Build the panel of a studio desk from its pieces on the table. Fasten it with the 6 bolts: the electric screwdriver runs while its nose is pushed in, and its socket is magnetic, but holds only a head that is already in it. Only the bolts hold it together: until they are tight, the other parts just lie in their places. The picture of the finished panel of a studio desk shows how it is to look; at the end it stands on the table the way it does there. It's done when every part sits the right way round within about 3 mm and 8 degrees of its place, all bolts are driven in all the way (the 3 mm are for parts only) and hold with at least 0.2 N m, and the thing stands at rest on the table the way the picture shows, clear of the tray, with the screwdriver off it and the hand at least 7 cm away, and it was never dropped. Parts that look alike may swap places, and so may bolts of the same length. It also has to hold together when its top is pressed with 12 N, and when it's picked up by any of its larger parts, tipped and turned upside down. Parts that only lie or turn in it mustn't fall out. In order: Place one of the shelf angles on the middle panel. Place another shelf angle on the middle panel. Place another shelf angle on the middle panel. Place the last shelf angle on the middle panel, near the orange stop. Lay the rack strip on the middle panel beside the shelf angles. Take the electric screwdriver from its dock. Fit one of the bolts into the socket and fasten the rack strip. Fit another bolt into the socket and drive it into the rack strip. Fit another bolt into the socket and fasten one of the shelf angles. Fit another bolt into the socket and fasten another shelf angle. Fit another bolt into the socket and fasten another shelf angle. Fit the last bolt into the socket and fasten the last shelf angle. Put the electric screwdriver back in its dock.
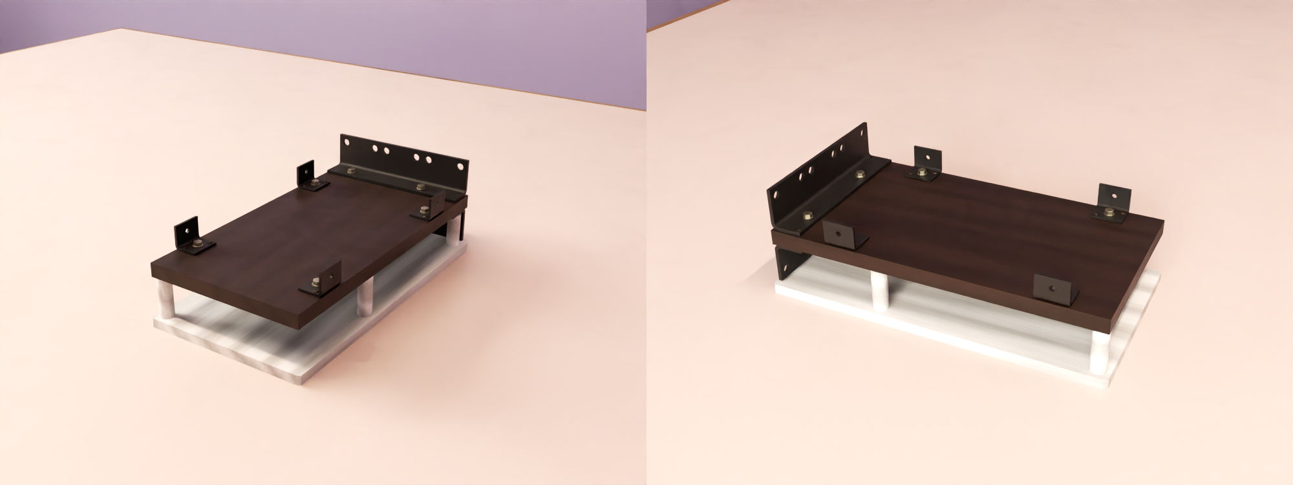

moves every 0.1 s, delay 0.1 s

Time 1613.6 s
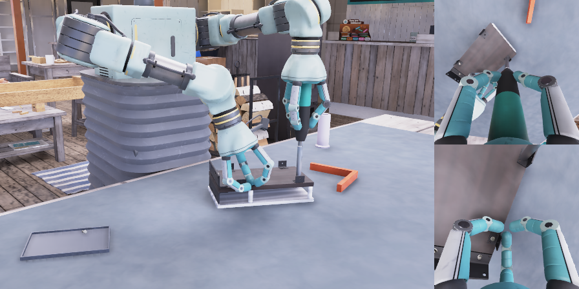C515 R521580475537593495507492401011t500486632i512507633m488507633e433501473 L547545484501600500600499499025t500521646i517491646m482490646e550486554

hold
hold
hold
hold
hold
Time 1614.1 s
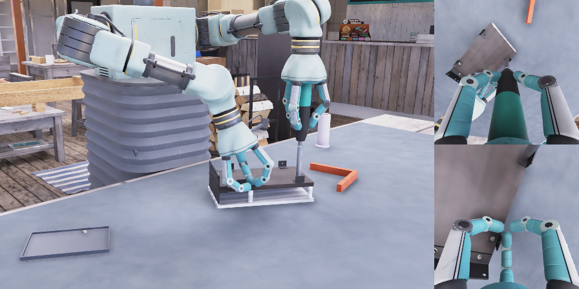C515 R521580475537593495507492401011t500486632i512507633m488507633e433501473 L547545484501600500600499499025t500521646i517491646m482490646e550486554

hold
hold
hold
Lt500497499
hold
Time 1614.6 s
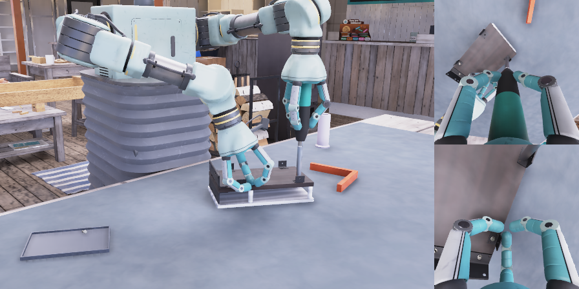C515 R521580475537593495507492401011t500486632i512507633m488507633e433501473 L547545484501600500600499499025t500521646i516491646m482490646e550486554

Lm503503498
hold
Rt500494506
Lm503502499
hold
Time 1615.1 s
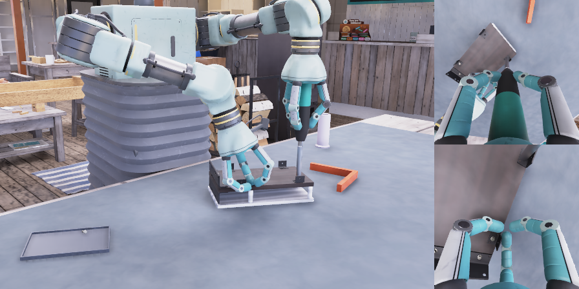C515 R521580475537593495507492401011t500486632i512507633m488507633e433501473 L547545484501600500600499499024t500521646i516491646m482490646e550486554

hold
hold
hold
hold
hold
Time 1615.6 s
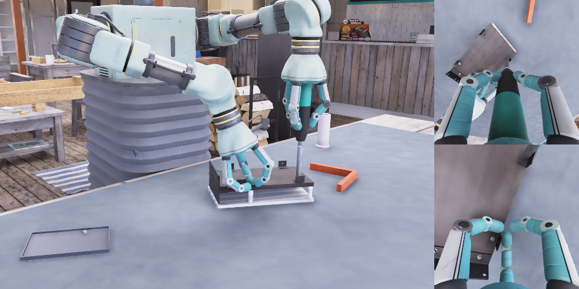C515 R521580475537593495507492401011t500486632i512507633m488507633e433501473 L547545484501600500600499499025t500521646i516491646m482490646e550486554

hold
hold
hold
hold
hold
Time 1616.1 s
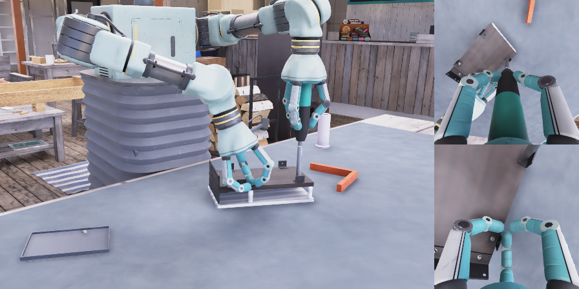C515 R521580475537593495507492401011t500486632i512507633m488507633e433501473 L547545484501600500600499499025t500521646i516491646m482490646e550486554

hold
hold
hold
hold
hold
